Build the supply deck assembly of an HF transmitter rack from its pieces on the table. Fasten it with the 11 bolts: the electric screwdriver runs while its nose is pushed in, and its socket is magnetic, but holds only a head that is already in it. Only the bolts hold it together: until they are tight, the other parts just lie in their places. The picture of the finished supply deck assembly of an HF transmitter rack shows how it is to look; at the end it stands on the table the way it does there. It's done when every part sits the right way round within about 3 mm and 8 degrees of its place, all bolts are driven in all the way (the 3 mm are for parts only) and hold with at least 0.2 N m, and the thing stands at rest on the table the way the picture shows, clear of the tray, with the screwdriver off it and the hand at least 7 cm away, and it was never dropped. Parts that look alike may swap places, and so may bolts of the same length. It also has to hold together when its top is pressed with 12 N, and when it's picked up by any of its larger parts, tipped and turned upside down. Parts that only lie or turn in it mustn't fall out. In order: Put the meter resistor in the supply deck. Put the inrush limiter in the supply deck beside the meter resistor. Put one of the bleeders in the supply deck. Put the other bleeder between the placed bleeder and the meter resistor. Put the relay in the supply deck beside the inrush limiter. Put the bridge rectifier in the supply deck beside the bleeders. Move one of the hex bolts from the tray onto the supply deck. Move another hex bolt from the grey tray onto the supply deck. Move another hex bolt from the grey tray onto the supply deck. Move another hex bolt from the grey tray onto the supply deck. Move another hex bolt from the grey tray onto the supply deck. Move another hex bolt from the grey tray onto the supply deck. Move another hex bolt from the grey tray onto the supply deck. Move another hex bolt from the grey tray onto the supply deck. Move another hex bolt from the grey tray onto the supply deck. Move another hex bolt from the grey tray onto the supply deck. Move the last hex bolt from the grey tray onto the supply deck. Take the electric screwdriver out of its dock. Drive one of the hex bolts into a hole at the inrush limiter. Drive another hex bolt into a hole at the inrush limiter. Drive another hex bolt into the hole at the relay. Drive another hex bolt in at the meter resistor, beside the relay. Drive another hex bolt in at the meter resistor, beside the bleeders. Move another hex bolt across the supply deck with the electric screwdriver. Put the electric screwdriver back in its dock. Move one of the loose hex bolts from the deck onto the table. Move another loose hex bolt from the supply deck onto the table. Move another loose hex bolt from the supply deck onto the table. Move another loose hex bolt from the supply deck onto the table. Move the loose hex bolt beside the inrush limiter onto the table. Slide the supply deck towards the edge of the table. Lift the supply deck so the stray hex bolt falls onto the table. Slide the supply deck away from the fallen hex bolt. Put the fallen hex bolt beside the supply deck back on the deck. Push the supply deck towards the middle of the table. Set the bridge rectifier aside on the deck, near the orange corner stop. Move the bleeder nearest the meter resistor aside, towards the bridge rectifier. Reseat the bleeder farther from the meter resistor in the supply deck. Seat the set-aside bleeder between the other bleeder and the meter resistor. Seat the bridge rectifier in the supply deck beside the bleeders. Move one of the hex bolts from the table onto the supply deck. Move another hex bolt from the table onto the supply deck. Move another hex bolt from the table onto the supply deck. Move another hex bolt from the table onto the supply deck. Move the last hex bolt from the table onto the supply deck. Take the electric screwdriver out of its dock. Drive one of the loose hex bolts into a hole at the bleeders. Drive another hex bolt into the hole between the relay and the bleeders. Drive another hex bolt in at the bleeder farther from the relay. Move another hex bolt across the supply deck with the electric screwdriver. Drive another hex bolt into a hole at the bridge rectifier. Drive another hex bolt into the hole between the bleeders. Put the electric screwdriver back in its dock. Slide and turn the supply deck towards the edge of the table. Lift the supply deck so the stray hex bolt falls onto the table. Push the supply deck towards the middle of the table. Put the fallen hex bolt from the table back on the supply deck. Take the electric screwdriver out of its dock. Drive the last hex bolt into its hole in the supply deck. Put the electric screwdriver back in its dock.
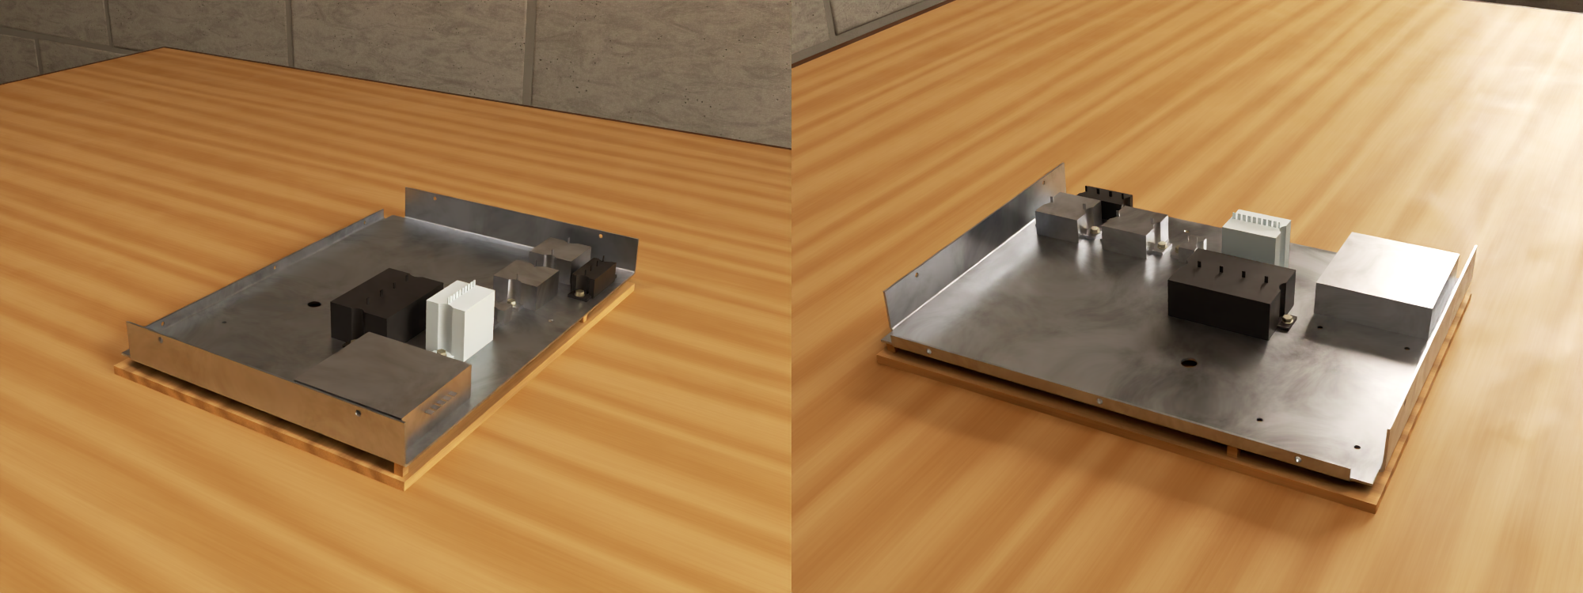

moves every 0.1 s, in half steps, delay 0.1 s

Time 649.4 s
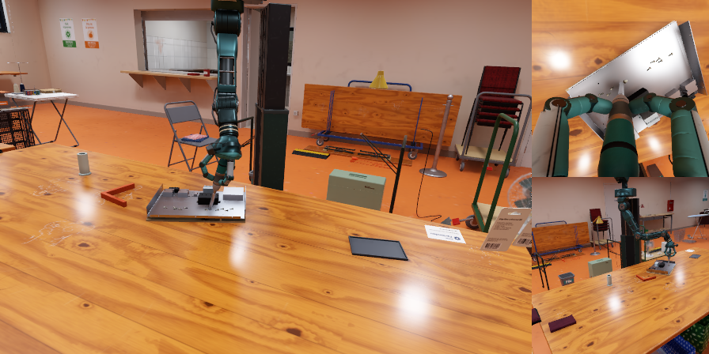C520 R468598499476597497448490585024t500479636i519511636m484509636e465547581

Ri481486485m515487487
Ri481486485m515487487
Ri481486485m515487487
Ri481486485m515487487
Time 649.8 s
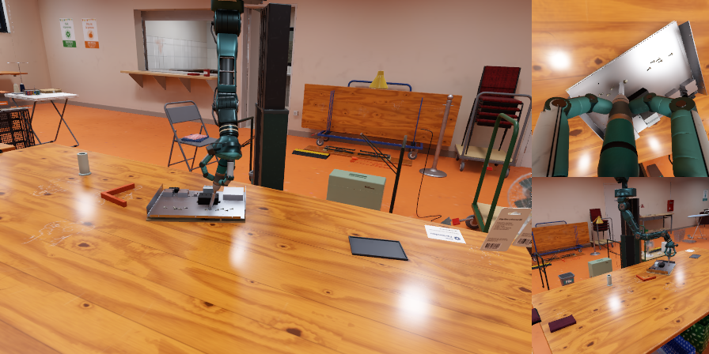C520 R468598499476597497448490585024t500479636i519511636m484509636e465547580

Ri481486485m515487487
Ri481486485m515487487
Ri481486485m515487487
Ri481486485m515487487
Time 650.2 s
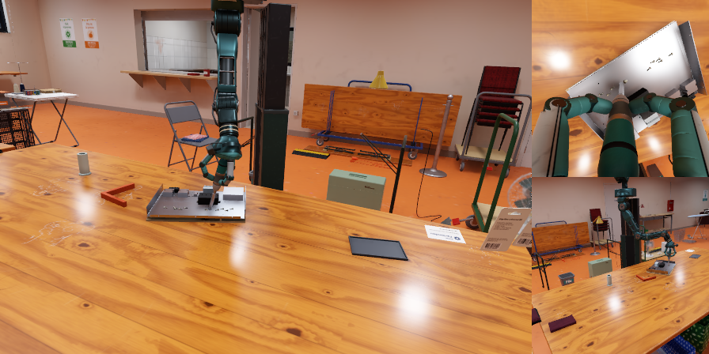C520 R468598499476597497448490585024t500479636i519511636m484509636e465547580

Ri481486485m515487487
Ri482486485m515487487
Ri482486485m515487487
R498500501i482486485m515487487
